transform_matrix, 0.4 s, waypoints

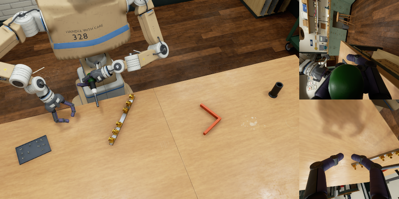R 401 -235 81, 30 36 -88, -45 87 20, 18, tips 0 -22 142, 0 13 141. L 242 -148 112, -17 -92 -36, -17 39 -91, 0, tips 0 2 140, 0 19 71. Base. Camera 1150 -151 1131, -54 24 -81, 40 92 1
right matrix: -0.839 -0.455 0.299 0.401 -0.341 0.867 0.363 -0.235 -0.424 0.203 -0.883 0.081; gripper: 0.018; thumb: 0.000 -0.022 0.142; index: 0.000 0.013 0.141
left matrix: -0.970 -0.174 -0.167 0.242 0.089 0.388 -0.917 -0.148 0.225 -0.905 -0.361 0.112; gripper: 0.000; thumb: 0.000 0.002 0.140; index: 0.000 0.019 0.071
base: 0.000 0.000 0.000

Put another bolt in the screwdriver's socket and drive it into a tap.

right matrix: -0.374 -0.904 0.207 0.419 -0.873 0.419 0.251 -0.308 -0.314 -0.087 -0.945 0.069; gripper: 0.000; thumb: 0.000 -0.009 0.123; index: 0.000 0.004 0.123
left matrix: -0.969 0.100 -0.224 0.242 0.245 0.420 -0.874 -0.152 0.007 -0.902 -0.431 0.068; thumb: 0.000 -0.004 0.138; index: -0.001 -0.011 0.020
